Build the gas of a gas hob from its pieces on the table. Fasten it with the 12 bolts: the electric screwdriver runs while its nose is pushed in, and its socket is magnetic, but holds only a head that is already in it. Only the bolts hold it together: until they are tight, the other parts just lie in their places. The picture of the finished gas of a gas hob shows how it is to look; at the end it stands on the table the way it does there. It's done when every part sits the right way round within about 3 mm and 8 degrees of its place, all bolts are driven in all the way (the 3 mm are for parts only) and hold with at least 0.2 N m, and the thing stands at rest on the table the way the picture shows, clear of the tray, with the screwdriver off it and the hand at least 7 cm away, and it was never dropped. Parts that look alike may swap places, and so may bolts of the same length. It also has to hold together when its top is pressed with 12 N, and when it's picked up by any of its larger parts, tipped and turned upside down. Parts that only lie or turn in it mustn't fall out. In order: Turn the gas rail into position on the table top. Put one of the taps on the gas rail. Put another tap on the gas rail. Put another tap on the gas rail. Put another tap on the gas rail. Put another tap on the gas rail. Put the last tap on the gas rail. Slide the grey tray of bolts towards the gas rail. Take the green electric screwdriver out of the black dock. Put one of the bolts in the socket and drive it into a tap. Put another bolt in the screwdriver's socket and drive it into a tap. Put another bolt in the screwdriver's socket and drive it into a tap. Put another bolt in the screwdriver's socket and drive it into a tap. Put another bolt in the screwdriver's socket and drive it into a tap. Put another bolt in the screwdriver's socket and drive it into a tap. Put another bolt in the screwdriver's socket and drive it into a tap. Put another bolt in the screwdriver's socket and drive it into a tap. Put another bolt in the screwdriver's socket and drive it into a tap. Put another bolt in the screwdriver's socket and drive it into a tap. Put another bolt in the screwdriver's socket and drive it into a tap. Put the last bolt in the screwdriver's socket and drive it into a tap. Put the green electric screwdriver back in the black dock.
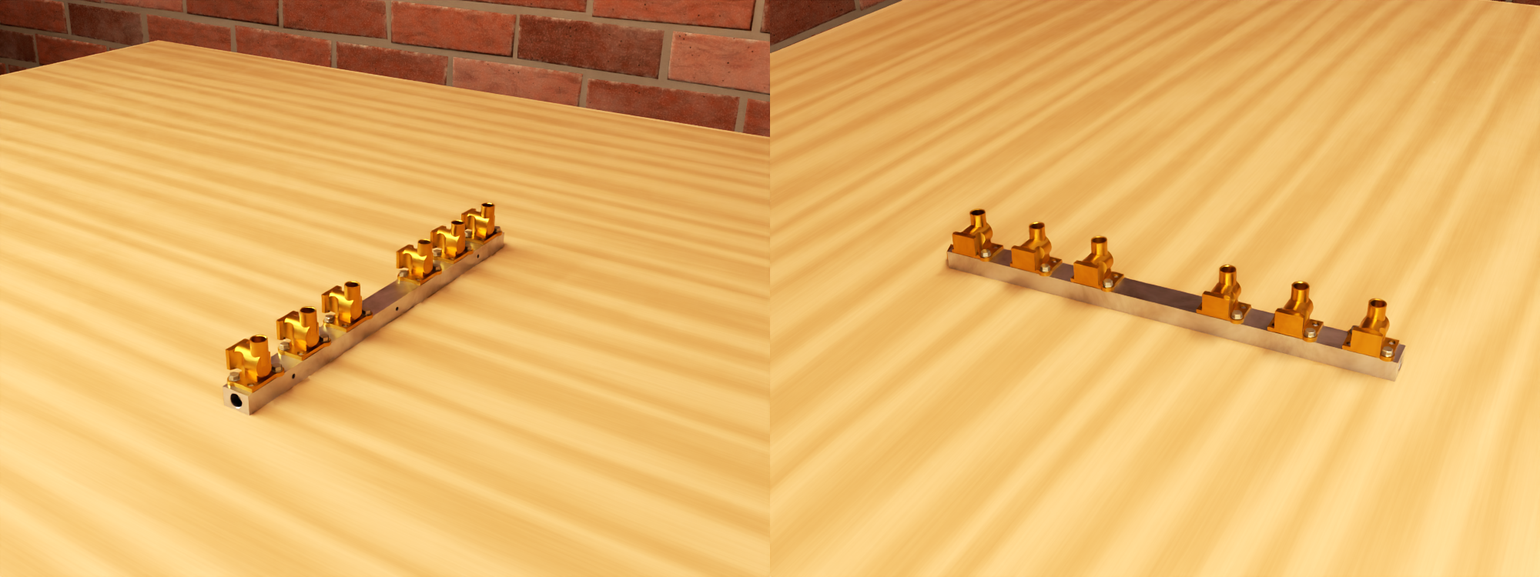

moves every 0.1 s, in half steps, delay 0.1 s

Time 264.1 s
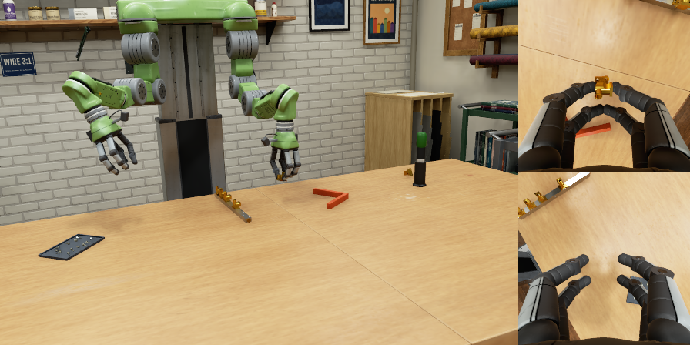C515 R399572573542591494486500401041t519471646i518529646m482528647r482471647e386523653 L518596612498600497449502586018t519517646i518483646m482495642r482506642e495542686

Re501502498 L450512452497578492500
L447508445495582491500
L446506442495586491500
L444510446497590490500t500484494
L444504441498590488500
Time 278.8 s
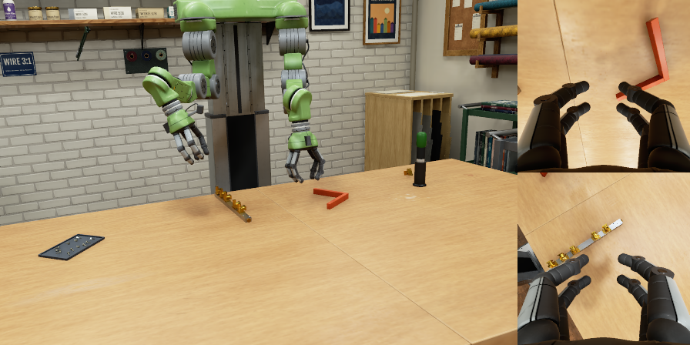C515 R451572595542591494486500401041t519471646i518529646m482528647r482471647e438523675 L536596606508599486593498537042t519529646i518471647m482471646r482529647e534542692

L510498508
L522498519
L543500532502500501500
L564500544504500501500
L581498551504502501500t500501500r500501500
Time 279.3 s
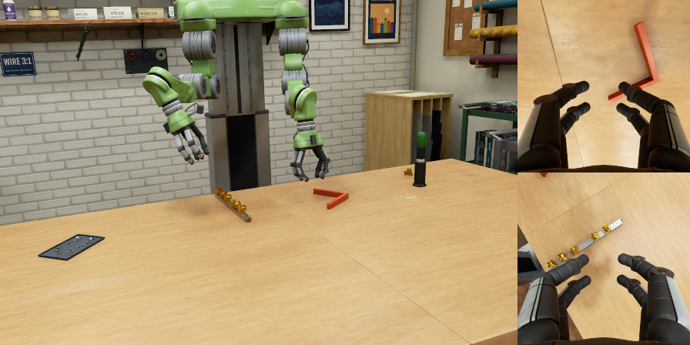C515 R451572595542591494486500401041t519471646i518529646m482528647r482471647e438523675 L542596610508599487593498537042t519529646i518471647m482471646r482529647e536544695

L591500559504502501500
L594502562504500501500
L596506563504500501500
L595506558504500501500i500499500m500499500
L590502554506500502500
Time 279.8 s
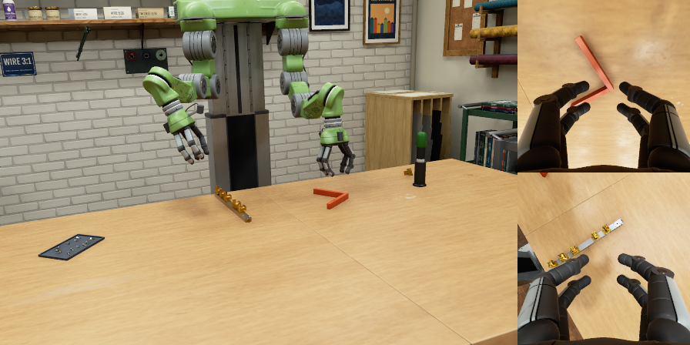C515 R451571595542591494486500401041t519471646i518529646m482528647r482471647e438523675 L568597627505599490593499536043t519530646i518471647m482471646r482529647e545548707

L589500554
L588504560504502501500
L592504561504502501500r500501500
L595504560504500501500
L595506558504500500500
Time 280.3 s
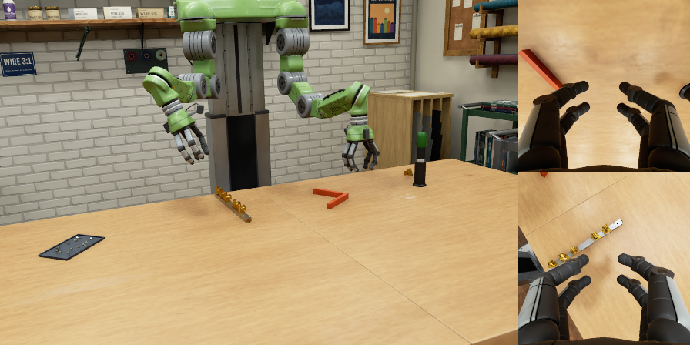C515 R451571595542591494486500401041t519471646i518529646m482528647r482471647e438523675 L590598640503600492594500535044t519530646i518470647m482470646r482530647e551549712

L593506560504500500500
L589502563504500501500t500501500m500499500e536504507
L589500564504500501500
L587500564504502500500
L588500562504502500500
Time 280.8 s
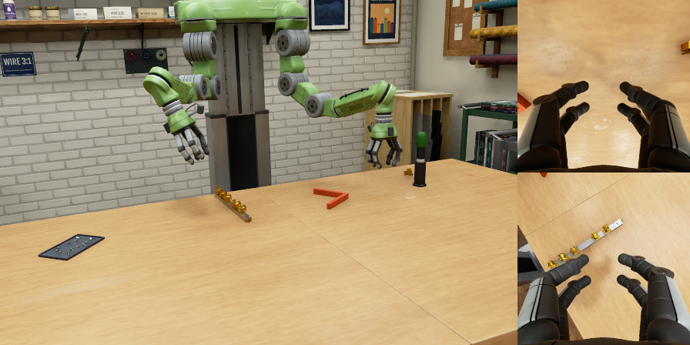C515 R451571595542591494486500401041t519471646i518529646m482528647r482471647e438524675 L616599657501600496594500534044t519530646i518470647m482470646r482530647e562549715

L587502564504500501500
L586502561504500501500
L581504557i500499500r500501500
L574502548503500499500
L560500538503500499500
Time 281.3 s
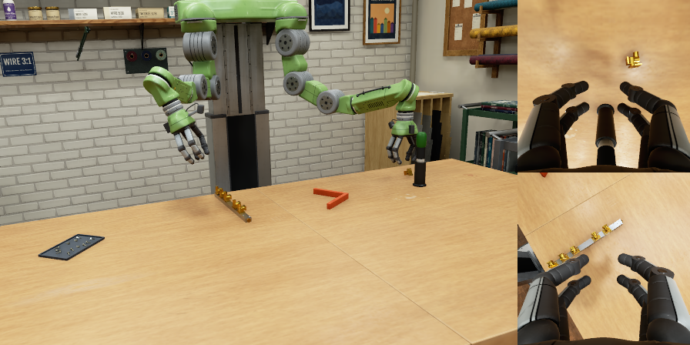C515 R451571595542591494486500401041t519471646i518529646m482528647r482471647e438524675 L638600672499600499594501534045t519531646i518470647m482470647r482531647e575546717

L544498526503500499500
L526498516
hold
hold
hold
